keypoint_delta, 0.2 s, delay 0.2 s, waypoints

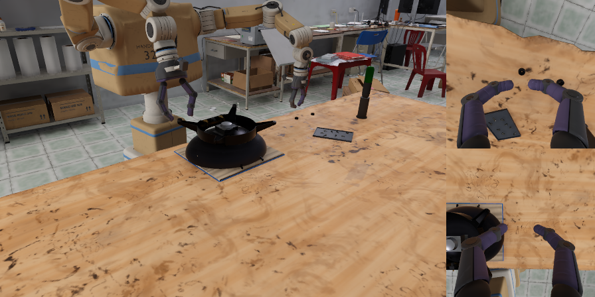R -123 323 903, 20 94 -27, -80 -1 -60, 46, tips 0 -31 146, 0 31 147. L 328 486 1436, -1 100 1, 62 0 78, 22, tips 0 20 130, 0 -19 131. Base. Camera 542, 0 43 90, 100 0 0

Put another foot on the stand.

R500498499504500503497501498i500500500 L502510502503501498503501498t500500500i500500500 B500500500
